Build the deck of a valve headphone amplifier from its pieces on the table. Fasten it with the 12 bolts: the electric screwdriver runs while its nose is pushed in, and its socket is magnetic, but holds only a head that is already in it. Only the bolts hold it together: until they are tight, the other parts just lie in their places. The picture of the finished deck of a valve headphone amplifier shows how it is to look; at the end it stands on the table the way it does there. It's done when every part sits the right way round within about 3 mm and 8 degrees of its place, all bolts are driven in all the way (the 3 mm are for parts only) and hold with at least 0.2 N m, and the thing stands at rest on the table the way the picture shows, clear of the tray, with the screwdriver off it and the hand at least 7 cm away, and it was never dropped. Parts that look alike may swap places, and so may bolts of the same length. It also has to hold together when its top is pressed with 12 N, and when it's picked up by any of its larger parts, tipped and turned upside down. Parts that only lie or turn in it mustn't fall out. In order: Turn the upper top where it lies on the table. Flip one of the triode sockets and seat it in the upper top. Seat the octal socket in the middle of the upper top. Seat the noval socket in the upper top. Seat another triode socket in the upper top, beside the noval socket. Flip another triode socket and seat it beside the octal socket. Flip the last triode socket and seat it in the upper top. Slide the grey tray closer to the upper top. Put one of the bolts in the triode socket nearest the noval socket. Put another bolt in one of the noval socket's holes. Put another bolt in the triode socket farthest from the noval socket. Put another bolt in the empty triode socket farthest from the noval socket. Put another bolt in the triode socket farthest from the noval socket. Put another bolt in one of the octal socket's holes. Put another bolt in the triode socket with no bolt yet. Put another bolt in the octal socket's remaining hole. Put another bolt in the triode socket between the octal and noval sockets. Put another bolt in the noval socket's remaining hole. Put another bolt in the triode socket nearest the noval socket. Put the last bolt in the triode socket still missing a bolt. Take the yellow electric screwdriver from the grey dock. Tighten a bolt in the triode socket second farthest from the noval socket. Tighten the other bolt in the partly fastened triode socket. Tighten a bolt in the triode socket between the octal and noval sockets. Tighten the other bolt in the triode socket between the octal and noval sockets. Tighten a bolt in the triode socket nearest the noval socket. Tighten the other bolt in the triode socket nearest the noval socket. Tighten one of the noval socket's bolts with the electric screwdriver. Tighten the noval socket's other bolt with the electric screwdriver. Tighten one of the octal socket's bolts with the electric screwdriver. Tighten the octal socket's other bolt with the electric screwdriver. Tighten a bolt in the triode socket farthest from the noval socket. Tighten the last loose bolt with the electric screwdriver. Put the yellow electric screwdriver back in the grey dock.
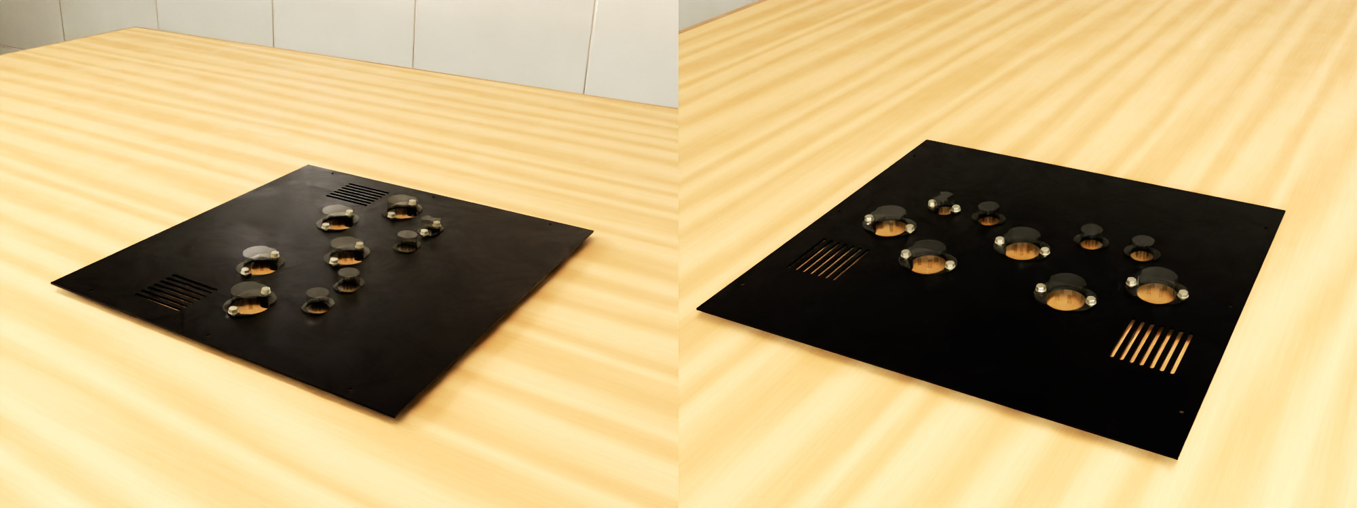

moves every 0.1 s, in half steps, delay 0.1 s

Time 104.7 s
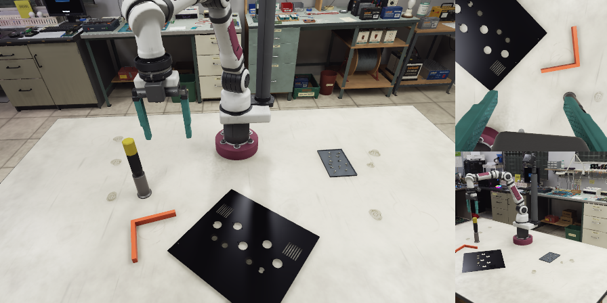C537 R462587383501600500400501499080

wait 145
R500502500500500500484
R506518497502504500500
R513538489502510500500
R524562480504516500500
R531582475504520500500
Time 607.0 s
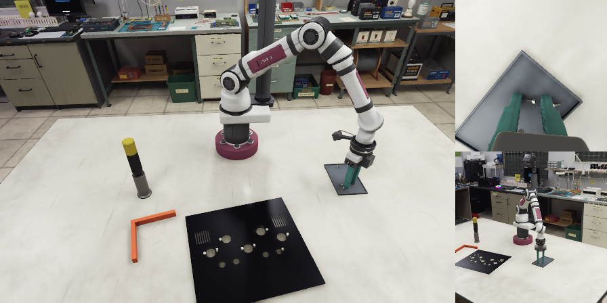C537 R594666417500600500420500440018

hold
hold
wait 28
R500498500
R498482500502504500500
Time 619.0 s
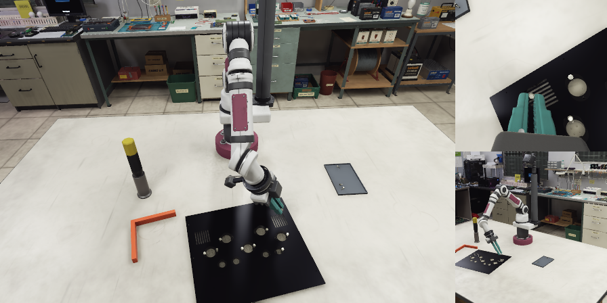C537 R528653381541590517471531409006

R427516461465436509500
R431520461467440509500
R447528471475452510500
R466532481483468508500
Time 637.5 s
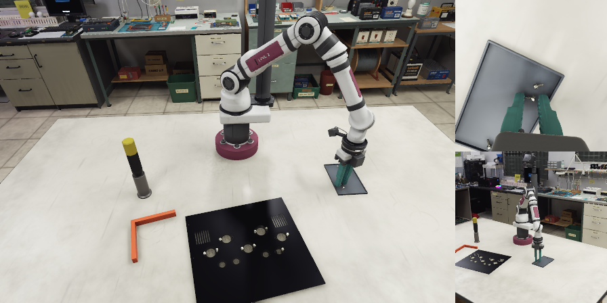C537 R587664418499600501407500462016

R501472490516476522507
R501478486524472526500
R502484484528472527500
R501488486530474525500
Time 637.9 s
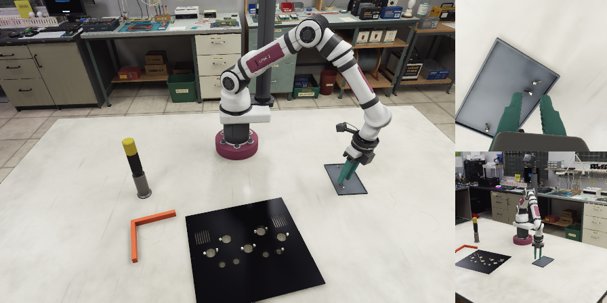C537 R587658416486599510414493449023

R501492486532480521500
R501498488535486517500
R499508490531492511500
R496524496522498504500
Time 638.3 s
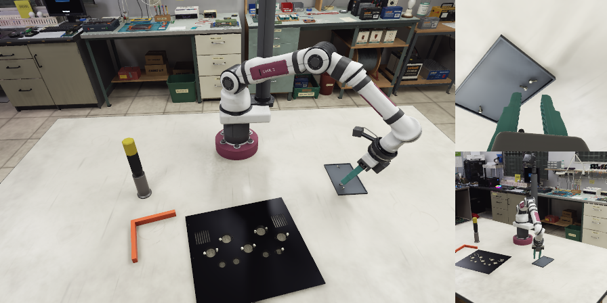C537 R588656413469591528424494435023

R494530499512500501500
R496522502506500501500
hold
hold
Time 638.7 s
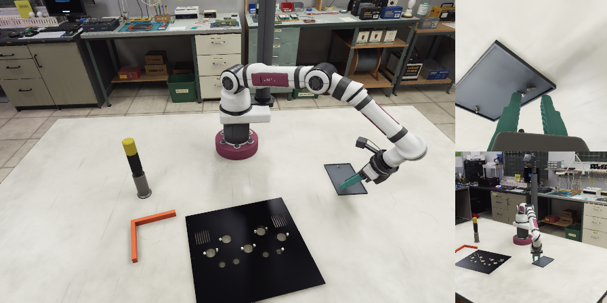C537 R587660412467587538425500434023

hold
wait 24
R500502500500500500493
R498508502
R495512506
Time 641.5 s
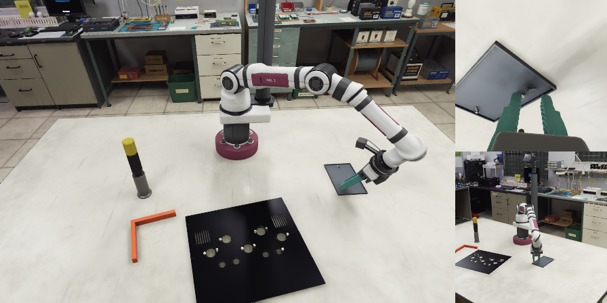C537 R587661412467587538425500434023

R493514505
R496514504
R498512504
R500510504
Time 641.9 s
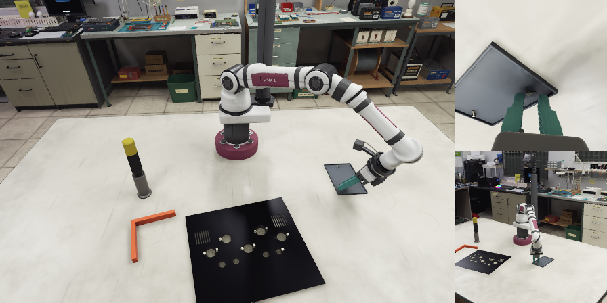C537 R586663413467587538425500434016

R500506502
hold
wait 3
R500502500500500500484
hold
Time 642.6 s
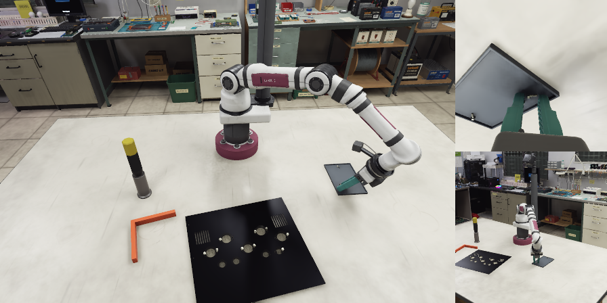C537 R586665414467587538425500434016

hold
hold
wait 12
R498492500
R498476500
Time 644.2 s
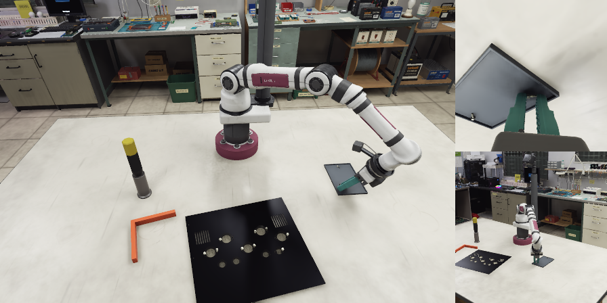C537 R586664414467586538425500434011

R510470505
R527478515
R532498519
R525518514
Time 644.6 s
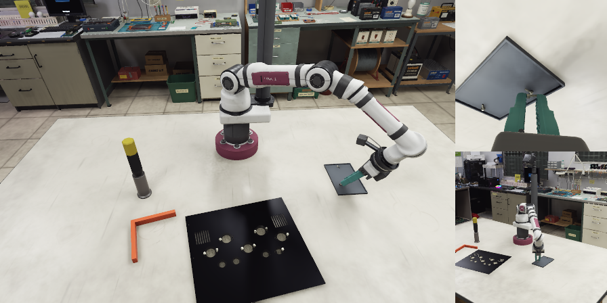C537 R589660416466587537425500433011

R515526507
R508522503
R502512500
R500506498
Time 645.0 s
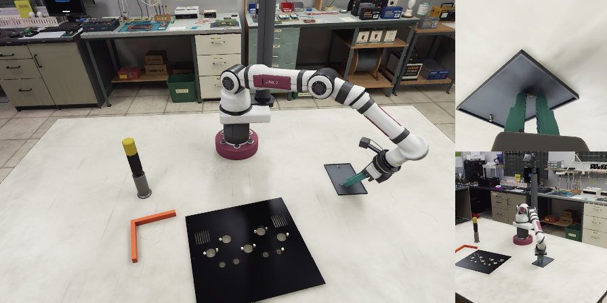C537 R592664417466586538425500434011

hold
hold
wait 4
R500500500500500500515
R500500500500500500506
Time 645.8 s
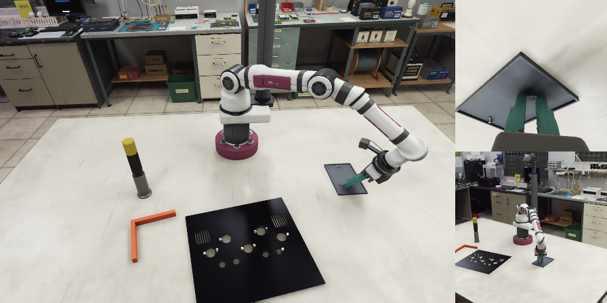C537 R592665417467586538425500434011

hold
hold
hold
hold
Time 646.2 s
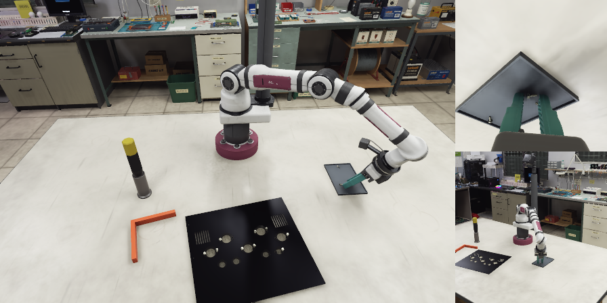C537 R592665417467586538425500434017

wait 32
R500488500498502502500
R500470500496506504500
R502466500483516508500
R502476502468528515500
R502484502458540518500
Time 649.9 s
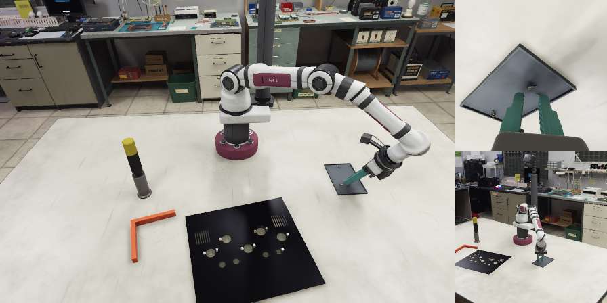C537 R592660417466587535422495438017

R502486500452546516500
R504488500451548511500
R504490500451550507500
R504492500453552504500
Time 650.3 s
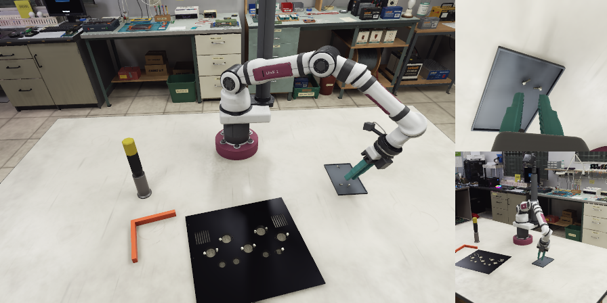C537 R593657417464592517409470470017

R506494501456552500500
R506494501456554494500
R504494500457554490500
R504496500459554486500
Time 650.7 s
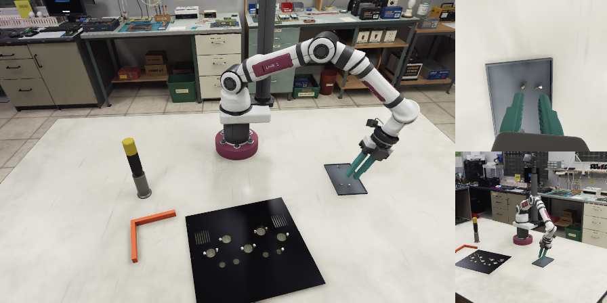C537 R594656418467594499407467515017

R504498500463556484500
R504502500468554481500
R504506500470552479500
R502518498477540484500
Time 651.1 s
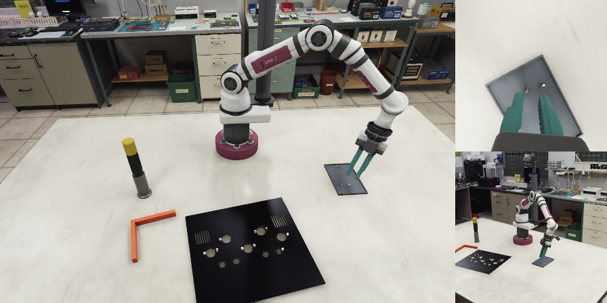C537 R595656418474595485418486556017

R500530498487526489500
R500528498495512493500
hold
hold
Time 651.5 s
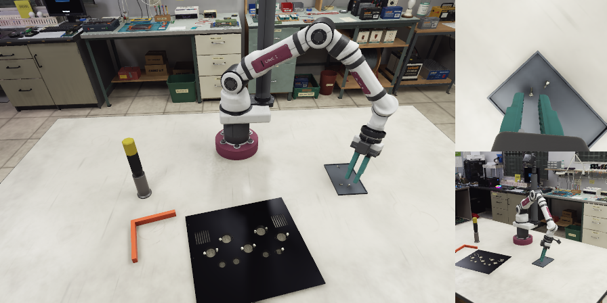C537 R595661417479596479431500573017

hold
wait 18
R498504500500500500494
R498512498500498500500
R496516498500496500500
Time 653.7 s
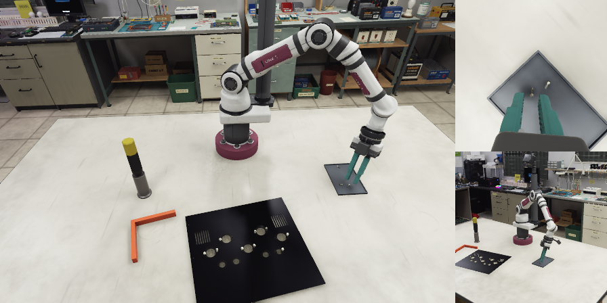C537 R595661417479596479431501573017

R498516496500498500505
R498514498
R498512498
R498510500
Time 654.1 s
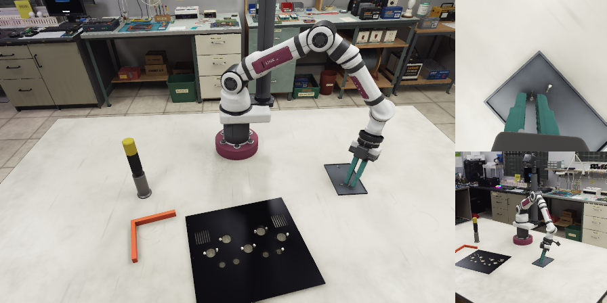C537 R594664417479596479430500572011

hold
R500504500500500500489
hold
hold
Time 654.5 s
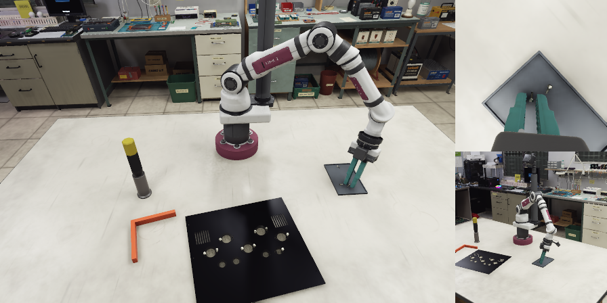C537 R594665417479596479430500572011

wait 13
R500502498
R500486500
R496466498502500500500
R476458480510508501500
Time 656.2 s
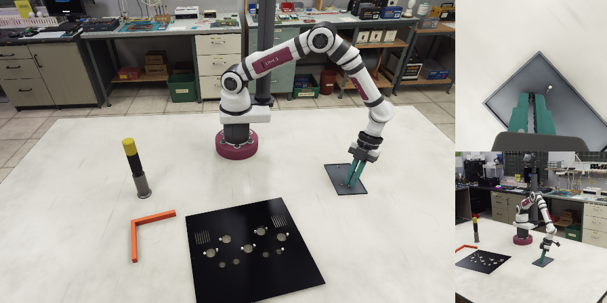C537 R594664417479596479430500572006

R446462453522518504500
R426468435532526501500
R418474428538528498500
R416478428541530490500
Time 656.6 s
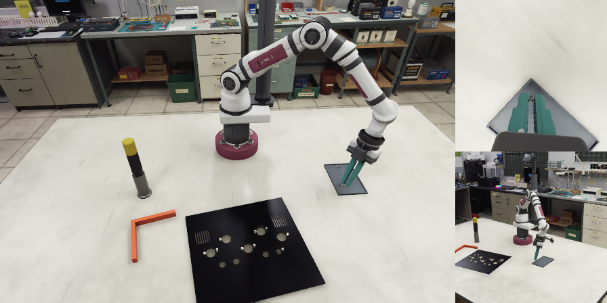C537 R585657409478597495438490578006

R416482428540532484500
R414484428537532475500
R414488428535530467500
R416490430530530461500
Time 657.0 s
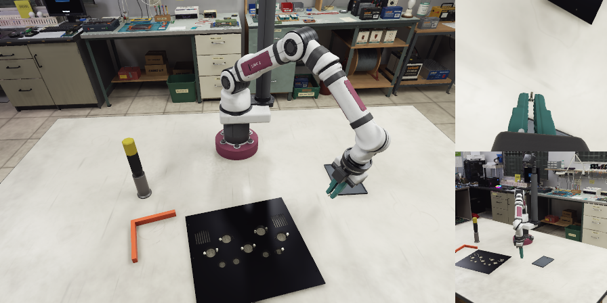C537 R568652394492596526454473585006

R416494430526530456500
R414500428519528450500
R413504425513528445500
R413510423504528442500
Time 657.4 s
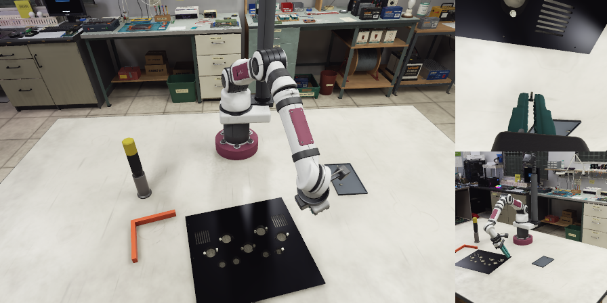C537 R551650379529586542462470588006

R417514424496528441500
R421518426488528441500
R424522432481526444500
R442530450480520458500
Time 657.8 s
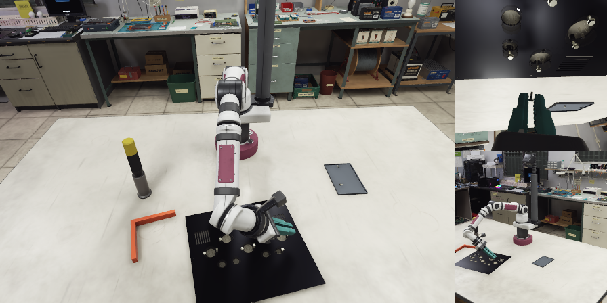C537 R533652363569565532470485594006

R465536471484512476500
R485530487493506491500
R496516496498502498500
hold
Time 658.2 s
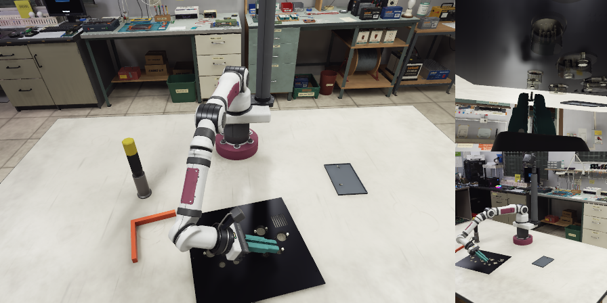C537 R524658356584551519478500598006

hold
hold
hold
hold
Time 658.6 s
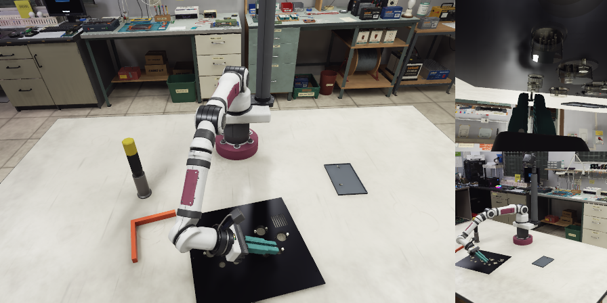C537 R524659356584551518478500598006

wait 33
R500506502
R500512502
R500514502
R502510500
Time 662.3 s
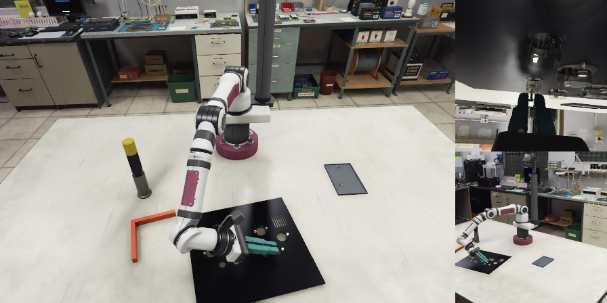C537 R525660356584551519478500598006

R502508500
hold
R500504498
R500502500
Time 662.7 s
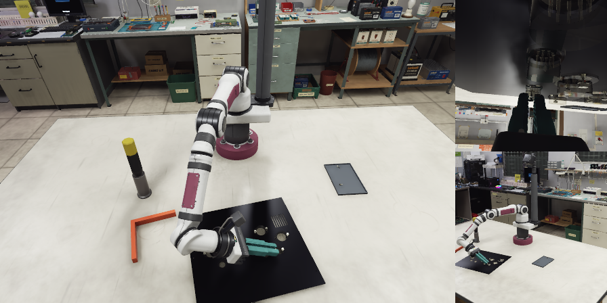C537 R525661356584551519478500598006

R500502502
R500504504
hold
R502504502
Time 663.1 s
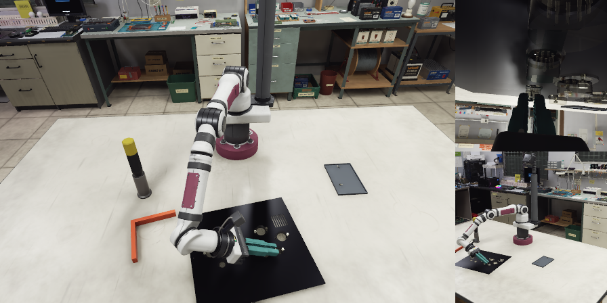C537 R525661356584551518479500598006

R502506502
hold
R500502500
hold
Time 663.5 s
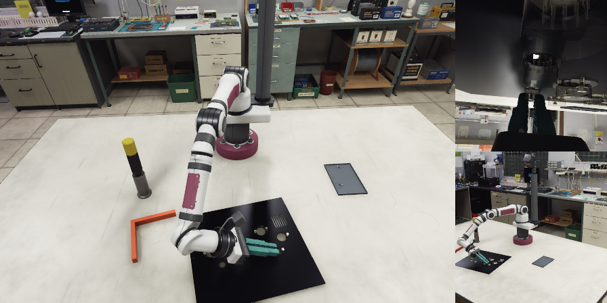C537 R525662356584551518478500598006

hold
hold
hold
R500500500500500500514
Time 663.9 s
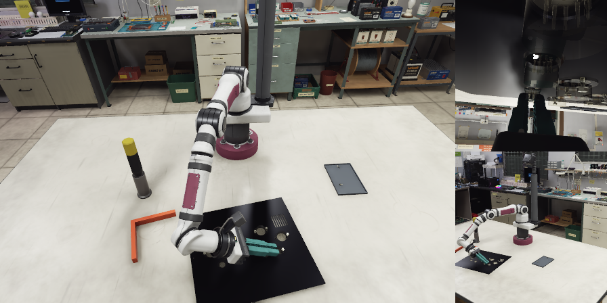C537 R525662356584551519478500598006

R500500500500500500505
hold
hold
hold
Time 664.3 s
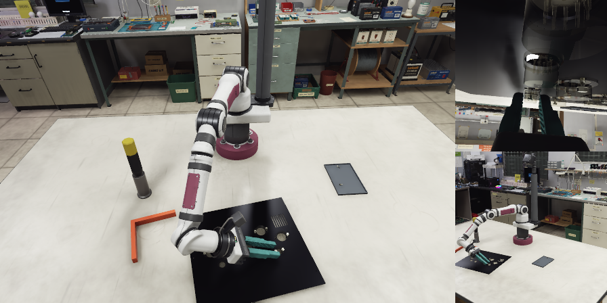C537 R525662356584551519478500598012

hold
hold
hold
hold
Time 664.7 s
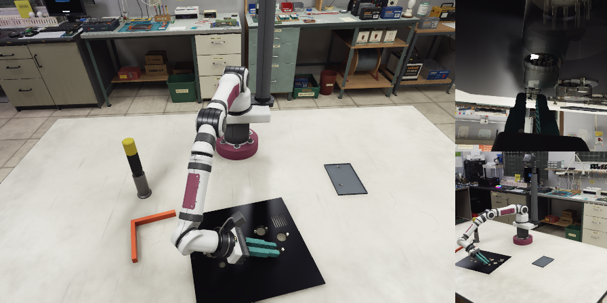C537 R525662356584551519478500598011

hold
hold
hold
hold
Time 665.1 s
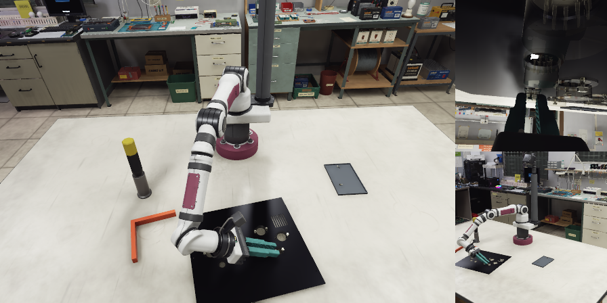C537 R525662356584551519478500598011

hold
hold
hold
hold
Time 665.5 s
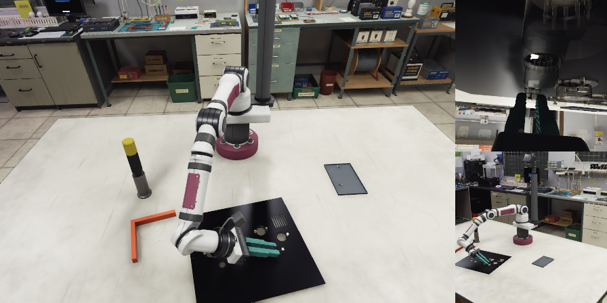C537 R525662356584551519478500598011

hold
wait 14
R498486500
R500466502500500500507
R518458520502500496500
